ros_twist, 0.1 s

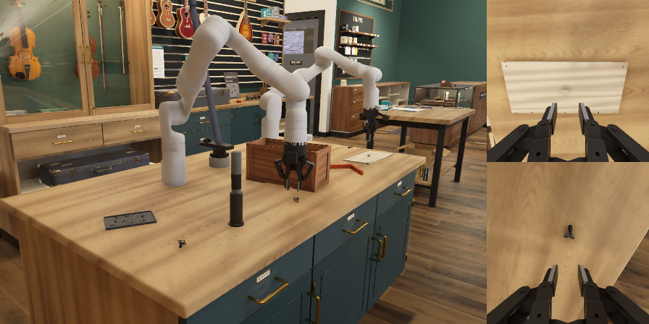R 572 -246 83, 0 0 -100, 94 34 0, 31. L 486 622 119, 6 -1 -100, -5 -100 1, 33. Camera 1226 -1304 464, -62 75 -24, 77 64 1

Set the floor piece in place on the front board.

right_twist: {linear: {x: 0.000, y: 0.001, z: 0.000}, angular: {x: -0.01, y: 0.03, z: 0.00}}
right_gripper: {position: 0.028}
left_twist: {linear: {x: -0.006, y: 0.005, z: -0.053}, angular: {x: 0.00, y: 0.00, z: 0.00}}
left_gripper: {position: 0.033}
